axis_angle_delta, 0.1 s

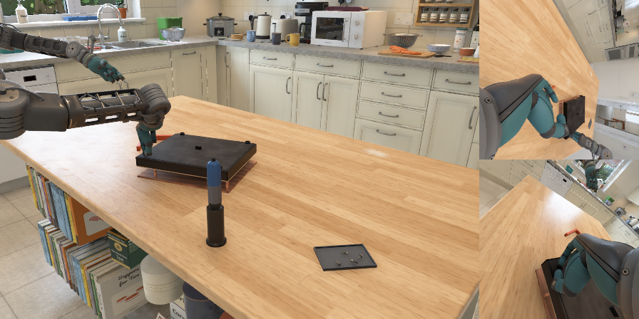R 451 -380 76, 1 4 -100, 16 99 4, 5, tips 17 33 106, 18 60 108, 7 45 64, -10 42 57. L 516 76 256, 0 -100 0, -71 0 71, 17, tips 17 -25 106, 17 -69 107, 6 -44 74, -10 -40 66. Base. Camera 74 -1481 521, 51 77 -38, 84 -55 -1

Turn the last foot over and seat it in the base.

right position: 0.0 0.0 -0.4; rotation: -0.92 -0.34 -0.20 0.1; gripper: 0.0; thumb: 0.0 0.3 -0.2; index: 0.1 -0.5 -0.3; middle: 0.0 0.0 0.1; ring: 0.0 -0.1 0.1
left position: 0.0 0.0 0.0; gripper: 1.7; thumb: 0.0 0.0 0.0; index: 0.0 0.0 0.0; middle: 0.0 0.0 0.0; ring: 0.0 0.0 0.0
